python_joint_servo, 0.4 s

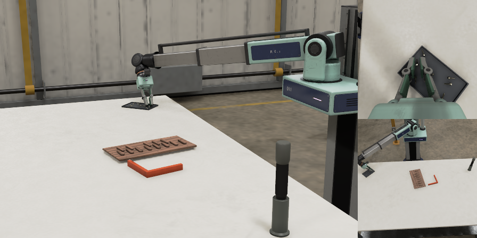R joints 53 82 228 230 25 -112 42, 599 -583 22, 2 63 -78, 100 -4 0, 12. Torso joints 600. Base. Camera 1272 1816 601, -31 -91 -26, -95 33 -1
arm.servo_j([0.928, 1.427, 0.228, 0.230, 0.445, -1.956, 0.736])
arm.gripper.move(0.012)
torso.move(0.600)
base.move(0.000, 0.000, 0.000)

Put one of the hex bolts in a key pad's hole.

arm.gripper.move(0.006)
